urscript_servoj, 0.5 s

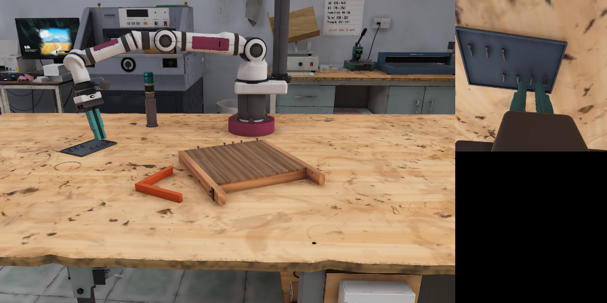R joints 73 77 30 -22 101 8, 195 -492 34, 10 24 -97, -91 41 0, 12. Camera 1349 -32 384, -94 -4 -33, -4 100 -1
servoj([1.2723, 1.3526, 0.5273, -0.3753, 1.7615, 0.1375])
rq_move(216)

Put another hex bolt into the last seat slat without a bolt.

servoj([1.2764, 1.3562, 0.5814, -0.3280, 1.6769, 0.2040])
